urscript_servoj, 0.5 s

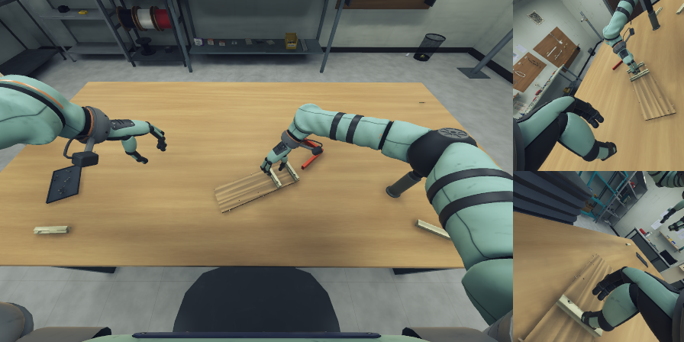R joints 77 40 -80 74 140 -72 -55, 492 -63 70, -4 -2 -100, -37 93 -1, 30, tips 13 17 104, 18 60 105, 4 61 105. L joints 51 96 -37 132 102 -61 38, 420 253 251, 0 0 -100, -82 57 0, 36, tips 13 -15 105, 17 -64 105, 4 -63 105. Torso joints 233. Base. Head 0 48. Camera 141 1 586, 56 0 -83, 0 -100 0
servoj([1.3497, 0.6955, -1.3897, 1.2944, 2.4431, -1.2613, -0.9610]) # right
rq_move(159) # right
set_thumb([0.013, 0.017, 0.104]) # right
set_index([0.018, 0.060, 0.105]) # right
set_middle([0.004, 0.061, 0.105]) # right
servoj([0.8932, 1.6819, -0.6519, 2.3064, 1.7861, -1.0608, 0.6689]) # left
rq_move(142) # left
set_thumb([0.013, -0.015, 0.105]) # left
set_index([0.017, -0.064, 0.105]) # left
set_middle([0.004, -0.063, 0.105]) # left
set_torso([0.233])
set_base([0.000, 0.000, 0.0000])
set_head([0.0006, 0.8377])

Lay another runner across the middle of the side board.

servoj([1.3737, 0.7143, -1.3896, 1.3175, 2.4642, -1.2758, -0.9391]) # right
rq_move(158) # right
set_thumb([0.013, 0.018, 0.104]) # right
set_middle([0.004, 0.060, 0.105]) # right
servoj([0.8949, 1.6836, -0.6507, 2.3072, 1.7886, -1.0617, 0.6691]) # left
rq_move(143) # left
set_base([0.000, 0.000, -0.0001])
set_head([0.0019, 0.8377])
